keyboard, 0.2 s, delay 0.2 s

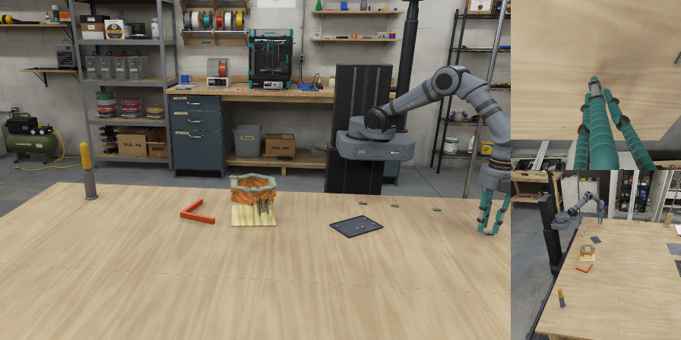R 732 565 1078, 0 100 0, -72 0 69, 32. Base. Camera 595, 0 33 94, 100 0 0

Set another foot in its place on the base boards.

> a1 f5 w1 e1
